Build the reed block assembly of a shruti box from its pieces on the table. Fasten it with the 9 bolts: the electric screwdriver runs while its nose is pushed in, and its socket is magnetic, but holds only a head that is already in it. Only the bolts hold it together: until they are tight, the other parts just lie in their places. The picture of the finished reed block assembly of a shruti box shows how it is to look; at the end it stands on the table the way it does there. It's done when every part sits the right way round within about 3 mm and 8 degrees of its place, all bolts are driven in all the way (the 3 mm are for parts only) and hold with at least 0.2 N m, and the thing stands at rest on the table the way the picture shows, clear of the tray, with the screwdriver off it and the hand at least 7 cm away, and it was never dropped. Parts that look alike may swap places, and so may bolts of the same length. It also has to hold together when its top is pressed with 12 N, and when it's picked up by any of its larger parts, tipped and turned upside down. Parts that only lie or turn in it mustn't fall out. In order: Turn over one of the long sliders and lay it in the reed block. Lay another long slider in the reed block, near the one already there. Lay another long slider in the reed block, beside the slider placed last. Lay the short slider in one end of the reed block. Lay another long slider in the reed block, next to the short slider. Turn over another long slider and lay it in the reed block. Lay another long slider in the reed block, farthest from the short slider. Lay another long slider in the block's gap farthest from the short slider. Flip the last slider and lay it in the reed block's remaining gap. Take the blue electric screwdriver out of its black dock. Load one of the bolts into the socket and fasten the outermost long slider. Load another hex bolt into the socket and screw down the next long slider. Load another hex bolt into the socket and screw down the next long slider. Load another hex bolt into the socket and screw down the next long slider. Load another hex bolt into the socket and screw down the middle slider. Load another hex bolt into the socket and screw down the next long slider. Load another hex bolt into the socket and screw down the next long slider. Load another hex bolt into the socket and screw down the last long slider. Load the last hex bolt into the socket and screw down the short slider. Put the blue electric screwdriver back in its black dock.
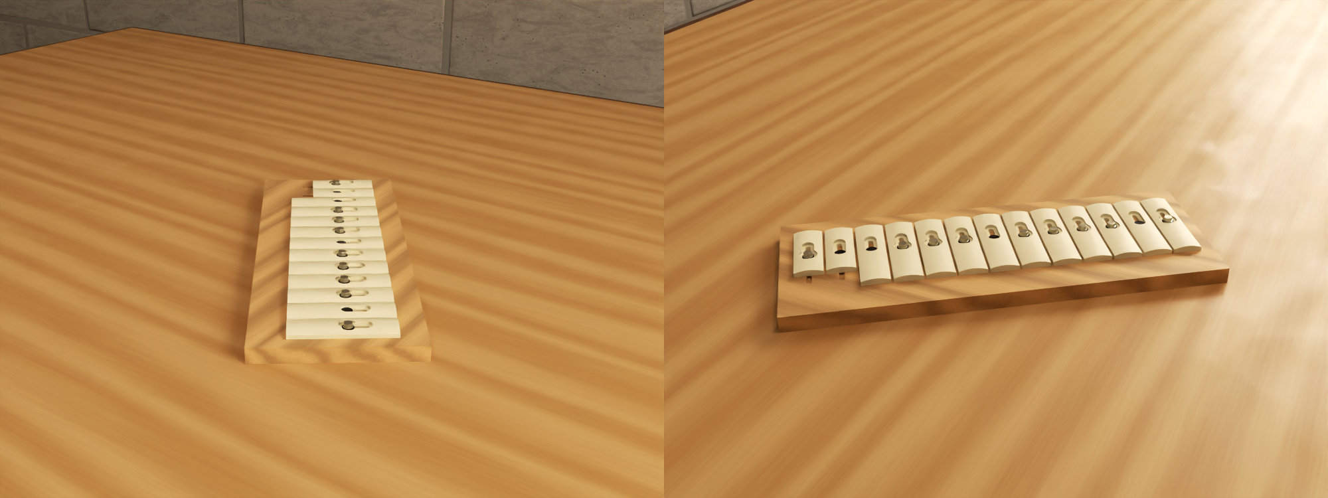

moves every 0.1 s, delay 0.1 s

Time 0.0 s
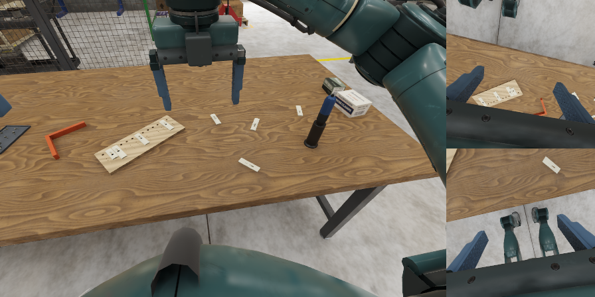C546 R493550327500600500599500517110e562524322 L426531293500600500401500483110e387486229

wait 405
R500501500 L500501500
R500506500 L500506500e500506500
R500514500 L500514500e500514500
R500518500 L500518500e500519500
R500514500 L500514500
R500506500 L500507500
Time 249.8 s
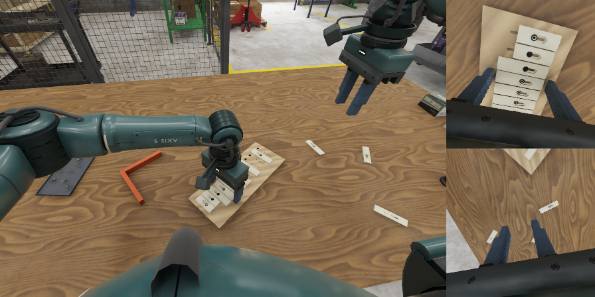C546 R569561341500600500486500599034e620524290 L503616323500600500427500569082e432549301

L492482500500495500460
L477477499500487500460
L461478498500478500461
L451485498500472500500
L447491499500469500500
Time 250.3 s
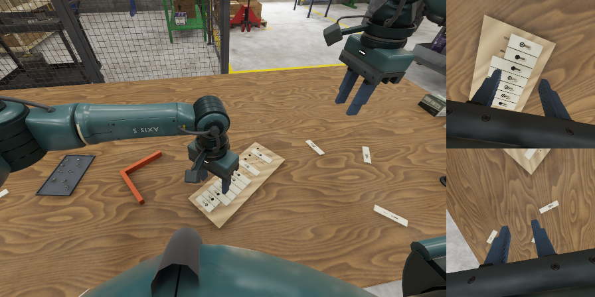C546 R569561341499600500486500599034e620524290 L488606323500600501411500545046e417544298

L446495499499468500500
L447497498499468500500
L449499498499468500500
L450500497500469500500
L449500496500469500500
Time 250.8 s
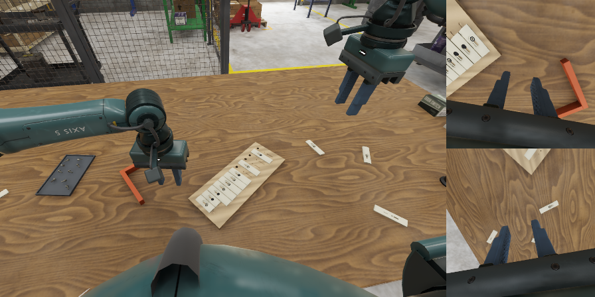C546 R569561341499600500486500599034e620524290 L463604322501600500400501493034e395543285

L448500496500468501500
L447500497499468501500
L447501498499469500500
L447501498500469500500
L447501498500468500500e479495467
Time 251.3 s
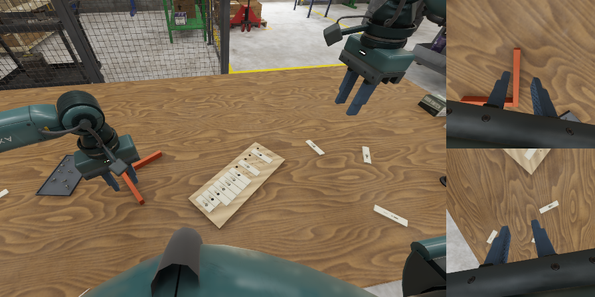C546 R569561341499600500486500599034e620524290 L432604320500600500425500434034e379543267

L448501498500468500500
L448501498500469500500
L448500498500469501500
L448500498500468501500
L449500498500468500500
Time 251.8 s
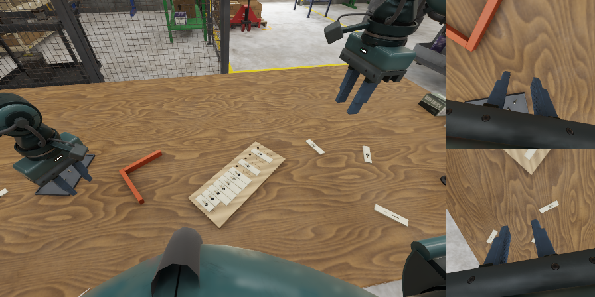C546 R569561341500600500486500599034e620524290 L407604319500600500468500405034e372541251

L448499498500468500500
L449499499500469500500
L448499499500469500500
L448499498500469501500e498496491
L447500498500468501500
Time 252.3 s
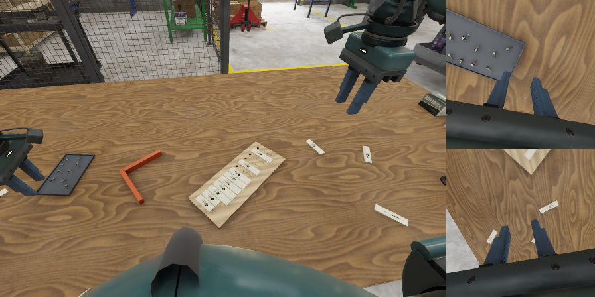C546 R569561341500600500486500599034e620523290 L379604318501600500527500404034e369540243

L447502498500468500500
L447505498500468500500
L447507498500469501500
L456507499500474501500
L472505500500483501500
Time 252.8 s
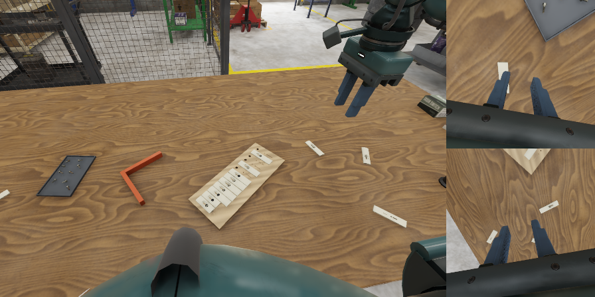C546 R569562341500600500486500599034e621524289 L351607316501600500576500434034e370543245

L487503500500492501500
L495502500
hold
hold
hold
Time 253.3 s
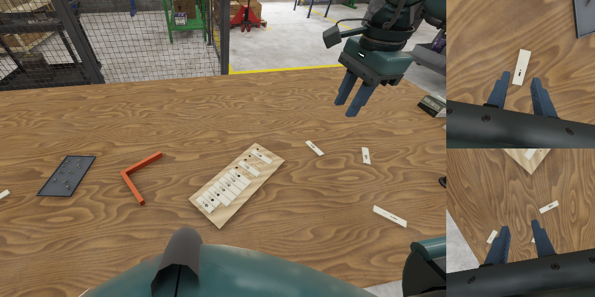C546 R569562341500600500486500599034e621524289 L346609316500600500582500443034e370543246

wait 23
L500501500
L500506501
L500512501
L500516500
L500517500
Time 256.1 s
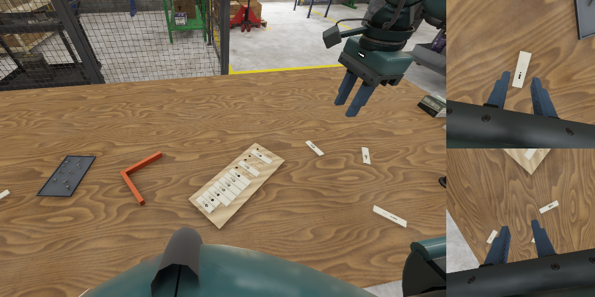C546 R569562341500600500486500599034e621524289 L346612316500600500582500443034e371544247

L501516499
L501515499
L500511499
L500507500
L500503501
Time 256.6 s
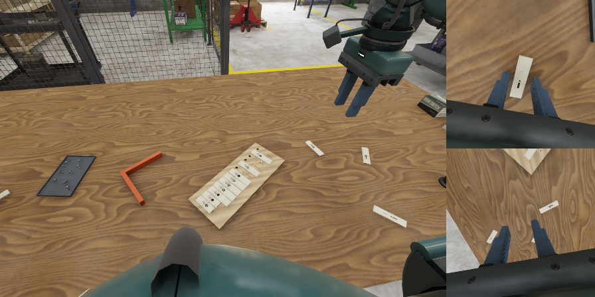C546 R569562341500600500486500599034e621524289 L346619316500600500582500443034e371547248

hold
hold
L500500500500500500482
hold
hold
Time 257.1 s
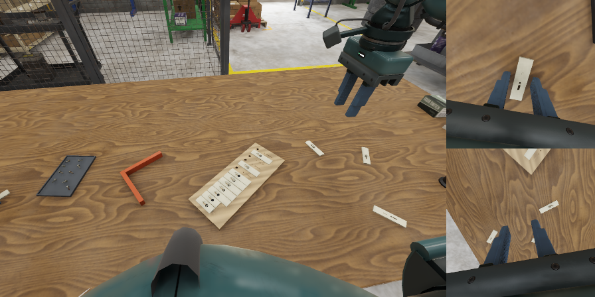C546 R569562341500600500486500599034e621524289 L346620316500600500582500443024e371547248

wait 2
L500500500500500500495
hold
L500496500
L500491500
L500485500
L500482500
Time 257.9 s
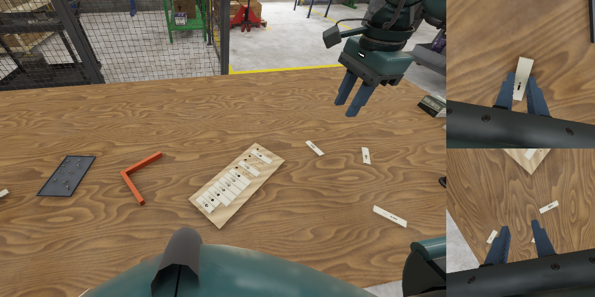C546 R569562341500600500486500599034e621524289 L346616316500600500582500443019e371546247

L500486499
L500493499
L500497500
hold
hold
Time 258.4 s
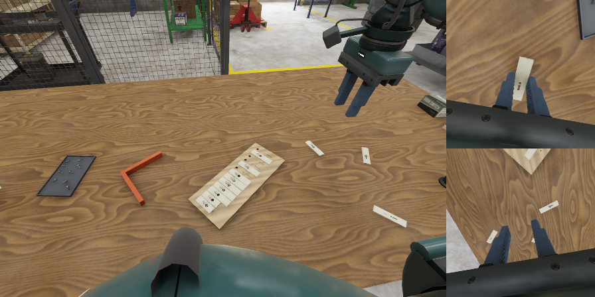C546 R569562341500600500486500599034e621524289 L346612316500600500582500443019e371544246

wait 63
R499500500500500500540
R490501499500494503540 L510496501
R477501497499487508540 L522491503500501499500
R464503496500479513539 L539485506502506490500
R454505495501474516500 L552482508504511479500
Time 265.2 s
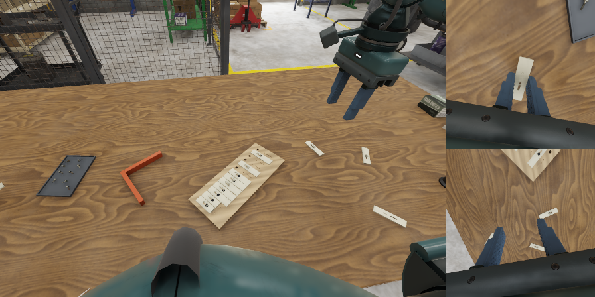C546 R562563341492600499473499596060e619525291 L352610317502600501581499442019e370544245

R449505494503471517500 L558482508507515473500
R448504494504471518500 L560483506509516471500
R448504494506472519500 L561483504511516471500
R449503494508473519500e492506511 L561483504512515471500
R448502494510473520500 L562483505514514471500
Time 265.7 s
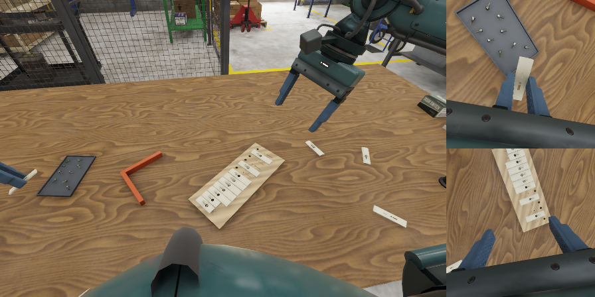C546 R533566337460591494430474566086e615529297 L386600321553584509553475419019e370546242

R448502494511474520500 L562482506516513471500
R448503493513475520500 L561482506518512471500
R449502494515476520500 L559482505518511472500
R450501494516477520500 L558481505519509472500
R451501494517479521500e485517513 L557479506520507472500e503516505
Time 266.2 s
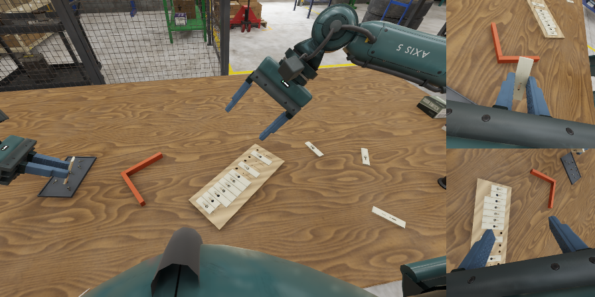C546 R508567334436576489424440525086e608537305 L415592323586549514525483405019e371553242

R450502494519480521500 L556479506521505472500
R450503494520481521500 L555480505521503473500
R450503495521483522500 L554481505521501473500
R452504495522485521500 L553481506521499473500
R464503496517489516500 L553479506521498473500
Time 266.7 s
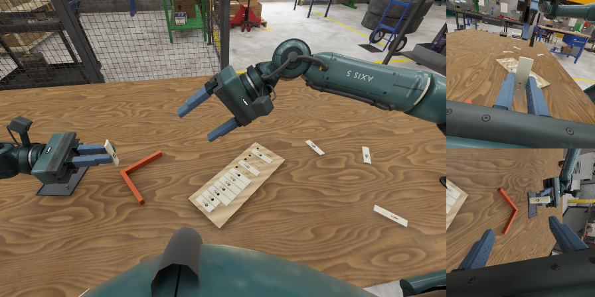C546 R479567330414549486456415471086e597548312 L448579327598490516518514403019e376565247

R479501498511494510500 L551479505521496473500
R492500500505498505500 L538484503515496480500
R497500500 L522490501509497488500
L509495500504498495500
hold
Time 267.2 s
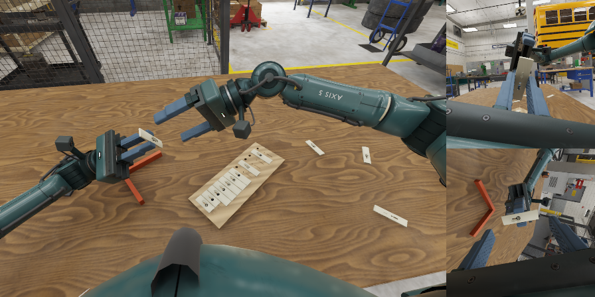C546 R474567329411542485466415460086e593552313 L464572329589457515529530409019e387581252

hold
L500500500500501500500
hold
hold
hold
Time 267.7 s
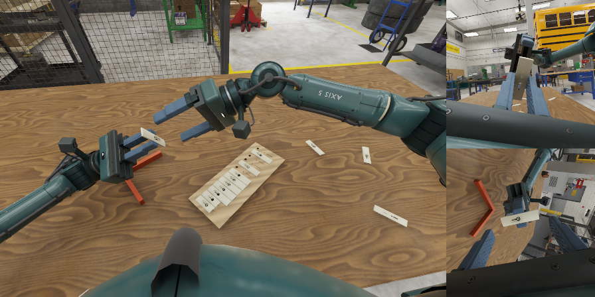C546 R474567330411542485466415460086e593552313 L465572329589457515529530409019e387581253

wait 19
R498501500
R494504499
R489507498
R486508498
R485507498499501500500
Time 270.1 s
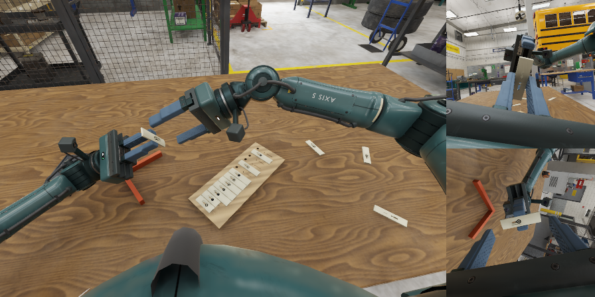C546 R470570329411542485466415461086e590553314 L465572329589457515529530409019e387581253

R486506498
R488505499
R492503499
R495502500
R498501500
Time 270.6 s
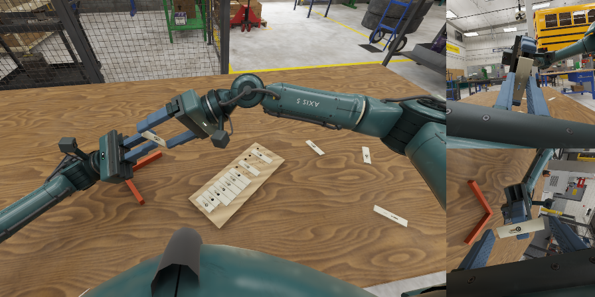C546 R464572328411542485466414461086e586554316 L465572329589457515529530409019e387581253

hold
R500500499500500500483
hold
R500500500
hold
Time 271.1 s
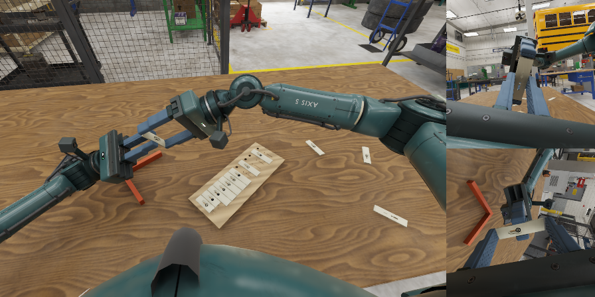C546 R464572328411542485466414461072e585554316 L465572329589457514529530409019e387581253

hold
hold
R500500500500500500496
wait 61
L500500500500500500515
hold
hold
hold
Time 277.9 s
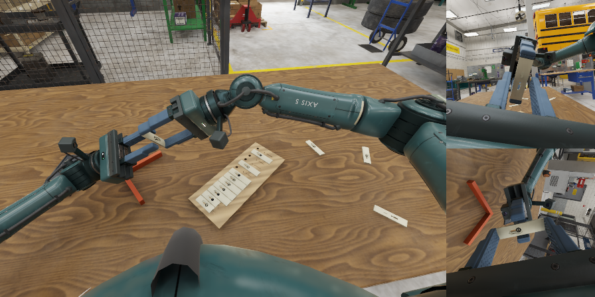C546 R464572328411542485466414461072e585554316 L465572329589457515529530409034e387581253

R501499500 L498501500
R506497501 L488506499e497495497
R513494503501499500500 L476511497500500502500
R522490505507496497500 L472506494499500512500
R529488508514493493500 L474499493496500524500
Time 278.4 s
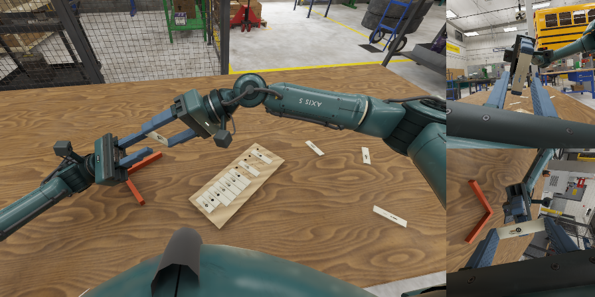C546 R469570329412544485465416457072e589553315 L457575327592463515527531409034e383577250

R534492510521489490500 L474493493495500531500
R538500512525486488500 L474494493495500533500
R539503513525483487500 L473495494495500533500
R539503514524482486500 L472495494495500533500
R539505514523480486500 L470495493495500533500
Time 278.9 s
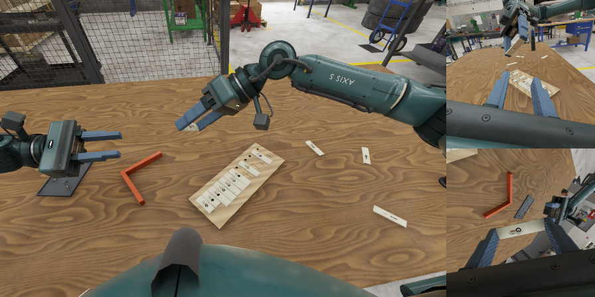C546 R489569336427567488468451419072e597545312 L442572324596522516508533406034e371554242

R539507513522479486500 L469495492495500533500
R537514512520478486500 L468495491495500533500
R534522509519477485500 L467494491495500533500
R530530508518476485500e502496499 L465494492494500533500e500481506
R526534508516475485500 L466493492494500533500
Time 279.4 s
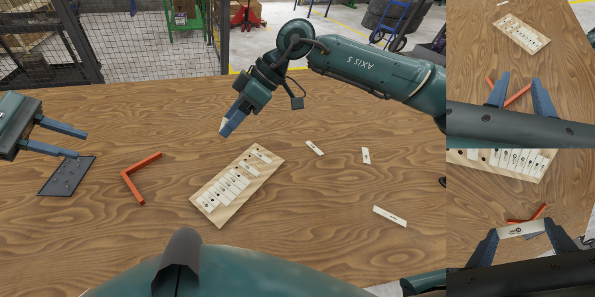C546 R506577341449586491495487401072e600542311 L427569319571570512492525403034e369542241

R523536508515474485500 L466492492495501533500
R520536507513474485500 L466491492495501533500
R519536506511473485500 L466489491494500533500
R518536505510472484500 L468488491494500531500
R519537505508472484500 L476491493496501524500
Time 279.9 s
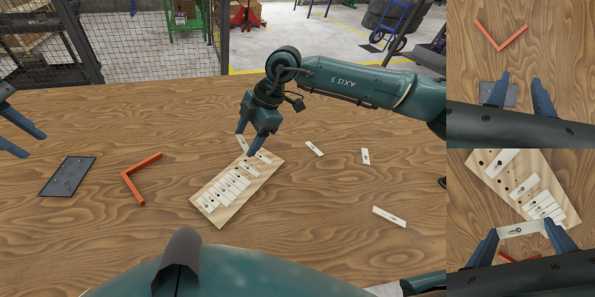C546 R518596345478597496542506410072e596544313 L408565315519598503483507402034e371536248

R518535504506473484500 L486495495497501514500
R513526503504480488500 L494499497498501506500
R507515502502488493500
R504506501501495497500
R502502501 L501500501500500500500
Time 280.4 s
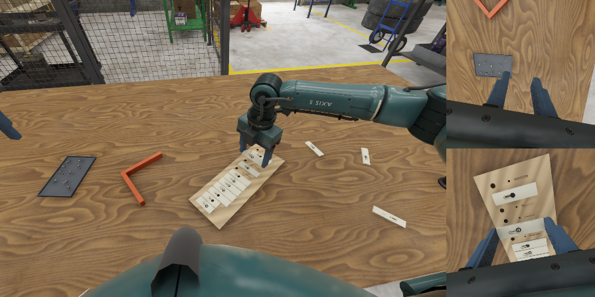C546 R525610347500600500573500431072e592546314 L403563313501600500482500402034e371534250

hold
R500500500500500500500 L500500500
hold
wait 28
R500502500
R502506500
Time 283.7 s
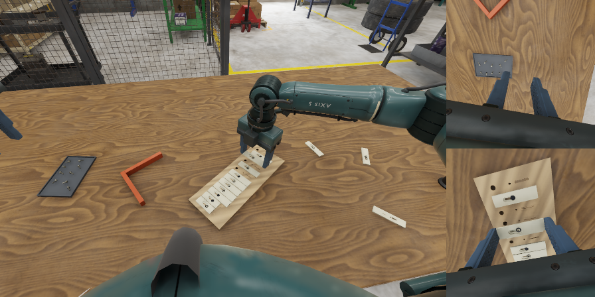C546 R525610347500600500573500431072e593547314 L403563313501600500482500402034e371534250

R502510499
R502513499
R501513500
R501510501
R500507500
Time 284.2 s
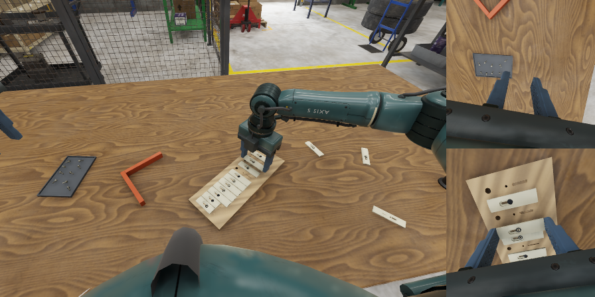C546 R526616347500600500573500431072e593549314 L403563313501600500482500402034e371534250

R500506500
R500504499
R499503499
R498503498
R498502497
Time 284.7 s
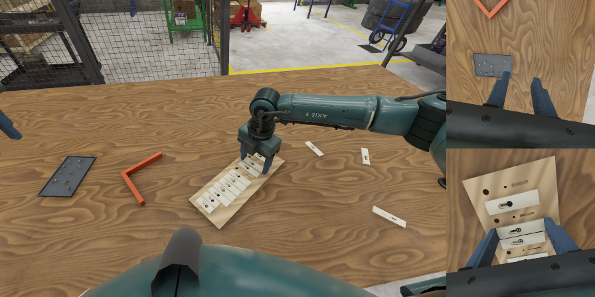C546 R526618347500600500573500431072e592550314 L403563313501600500482500402034e371534250

R498503498500500500500
R499501501
R499501503
hold
R499501502
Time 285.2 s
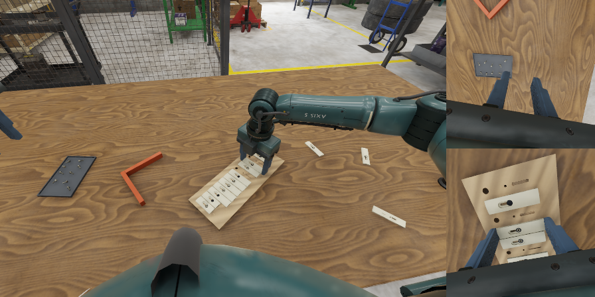C546 R525618347500600500573500431072e592550314 L403563313501600500482500402034e371534250

hold
hold
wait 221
R500501501500500500514
R500501501500500500510
hold
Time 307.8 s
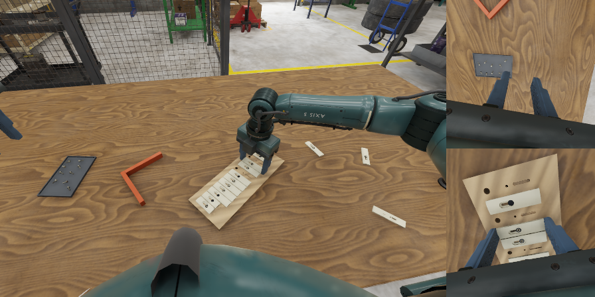C546 R525618347500600500573500431081e592550314 L403563313501600500482500402034e371534250

hold
R500497500
R500490500
R509482503500501500504
R524476508500504500500
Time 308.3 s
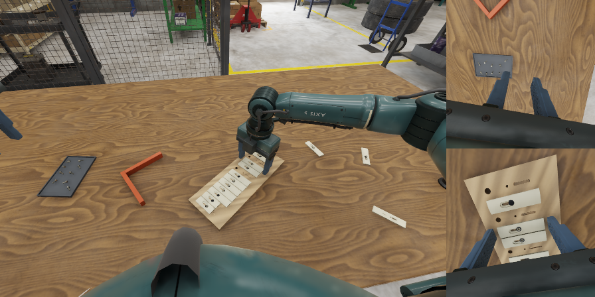C546 R527614348500600500572500431085e593548314 L403563313501600500482500402034e371534250

R537477513499508500500e523485489
R544484516499510499500
R548491518499511499500
R551497517499511499500
R552500518499511499500
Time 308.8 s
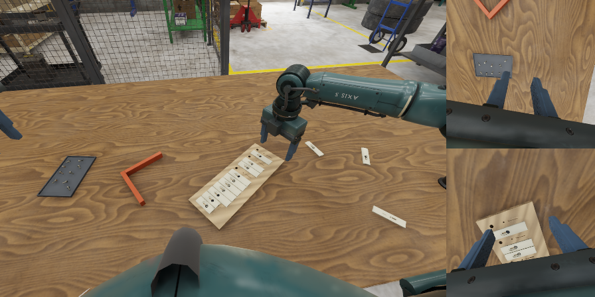C546 R547606355501600499561499420086e605543307 L403562313501600500482500402034e371534250

R552503518499511499500
R551505518499511499500
R549506518499511499500
R540506515499509499500
R526504510500506500500
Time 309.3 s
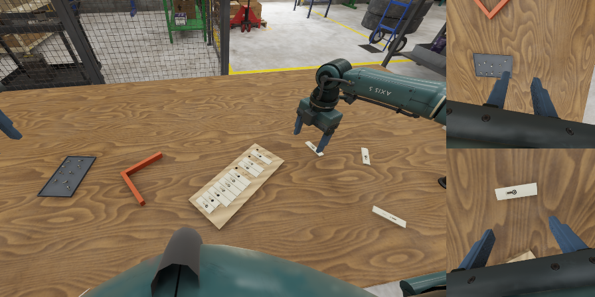C546 R574608365501600496543496410086e611544302 L403562313501600500482500402034e371534250

R512501505500503500500
R504499502
hold
R500500500
hold
hold
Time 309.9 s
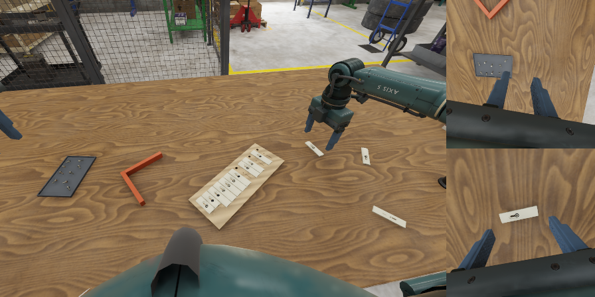C546 R579609367501600496540496408086e611544302 L403562313501600500482500402034e371534250

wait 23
R500501500
R501506501
R503512502
R503516501
R502518501
R501517501
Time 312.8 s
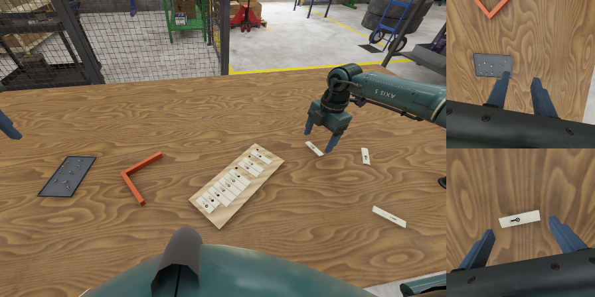C546 R580614367501600496540496408086e610546302 L403562313501600500482500402034e371534250

R501515500
R500510500
R500506500
hold
hold
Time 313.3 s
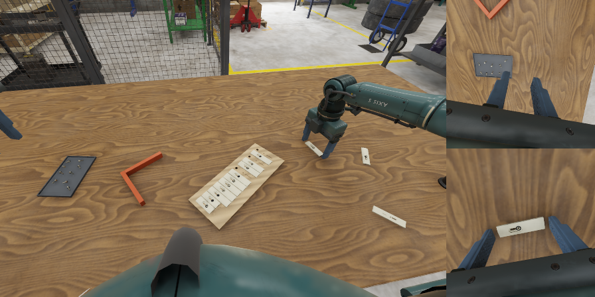C546 R580620367501600496540495408086e609548303 L403562313501600500482500402034e371534250

R500500500501500500483
hold
hold
hold
hold
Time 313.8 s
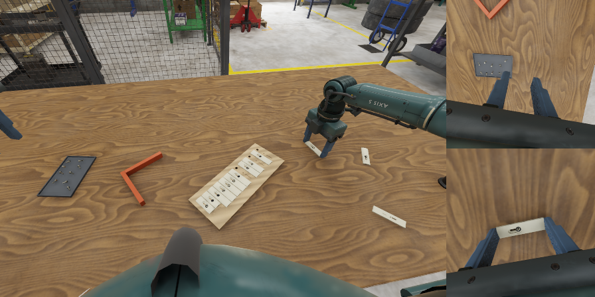C546 R580620367501600497540496408072e610548302 L403562313501600500482500402034e371534250

hold
R500500500500500500496
R500497500
R500493500
R500487500
R500482500
R500484500
R500490501
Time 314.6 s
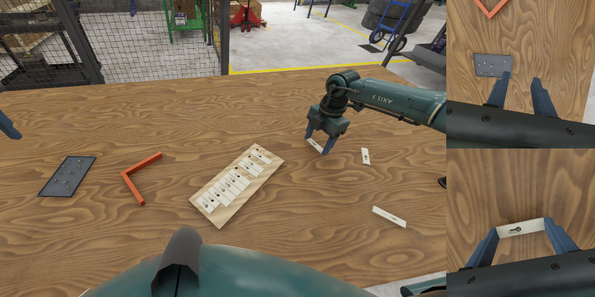C546 R580614367501600497540497408072e611546302 L403562313501600500482500402034e371534250

R500496500
hold
hold
hold
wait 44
R491496499500498500500
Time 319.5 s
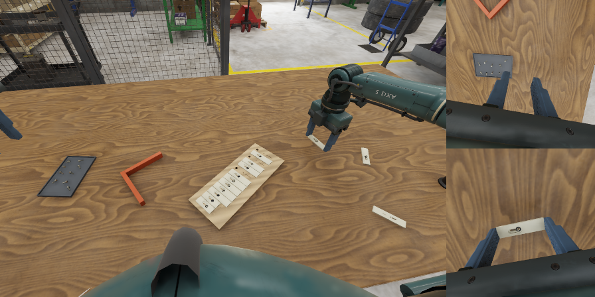C546 R580613367501600497540496408072e611546302 L403562313501600500482500402034e371534250

R478489497500494500500e495493505
R463485494501490500500
R452484491501487501500
R448491489501486501500
R446496489501486501500
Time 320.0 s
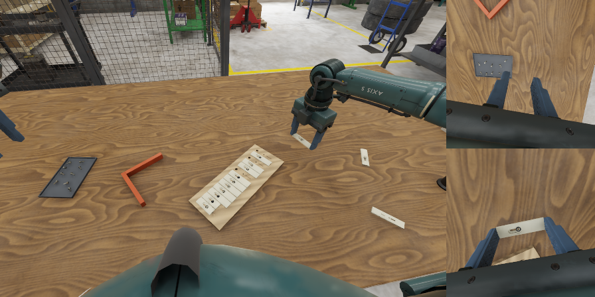C546 R560608364501600498556498417072e606544306 L403564313501600500482500402034e371535250

R446503490501486501500
R447508491501486501500e475503517 L500500500
R459510493501489501500
R475507495500493501500
R489504497500497501500
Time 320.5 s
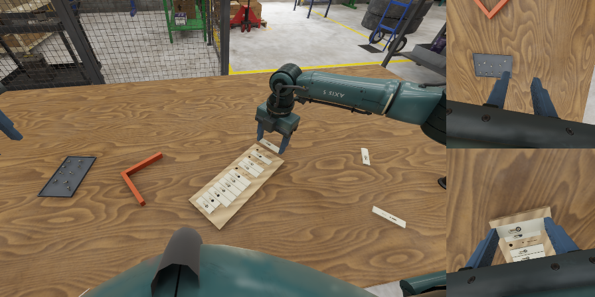C546 R537610359500600500573500431072e596545313 L403563313501600500482500402034e371535250

R497501498
R500500499
hold
R500500500
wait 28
R500502500
R501506500500500499500
